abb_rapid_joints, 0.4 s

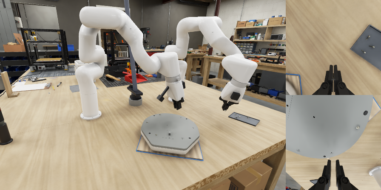R joints 41 10 10 127 17 32 127, 372 88 127, 0 28 -96, -100 0 0, 11. L joints 30 10 -39 130 6 58 127, 446 388 91, -26 -2 -97, 62 77 -18, 2. Camera 978 -419 456, -84 41 -34, 43 90 2
T_ROB_R: MoveAbsJ [41.4,10.3,9.5,126.5,16.7,31.7,127.1], vmax, fine, tool0;
T_ROB_R: g_MoveTo 11.2;
T_ROB_L: MoveAbsJ [29.9,10.2,-38.6,129.7,6.0,57.5,127.2], vmax, fine, tool0;
T_ROB_L: g_MoveTo 1.9;

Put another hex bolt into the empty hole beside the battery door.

T_ROB_R: MoveAbsJ [35.6,18.4,14.8,115.5,33.6,27.1,111.4], vmax, fine, tool0;
T_ROB_L: MoveAbsJ [32.2,2.0,-35.3,136.3,5.3,51.3,117.4], vmax, fine, tool0;
T_ROB_L: g_MoveTo 0.0;
